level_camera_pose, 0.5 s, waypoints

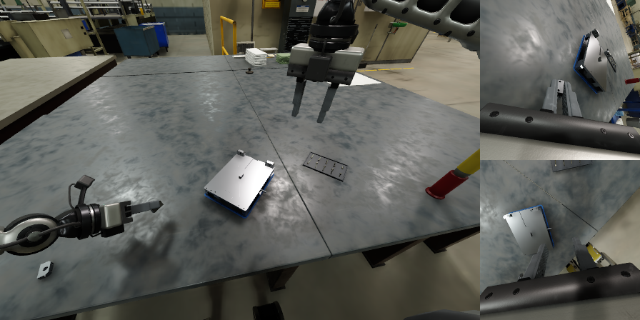R 150 170 339, 1 100 0, 85 -1 -53, 44. L -240 402 256, 58 54 61, 79 -55 -27, 10. Base. Head -10 42. Camera 460, 0 67 74, 100 0 0
R537543335501600500585499447044 L440600314558554561579445473010 B500500500 E500500

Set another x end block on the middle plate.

R537542335500600500585500447044 L438599315550553569584450477000
